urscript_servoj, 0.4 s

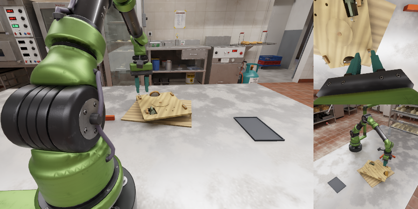R joints 9 38 1 84 -20 68 -40, 484 -72 86, 0 0 -100, -23 97 0, 32. Camera -174 -122 314, 90 -2 -43, -3 -100 -1
servoj([0.1631, 0.6600, 0.0250, 1.4675, -0.3485, 1.1954, -0.6920])
rq_move(169)

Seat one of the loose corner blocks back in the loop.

servoj([0.1254, 0.6918, 0.0267, 1.4558, -0.3419, 1.1707, -0.6356])
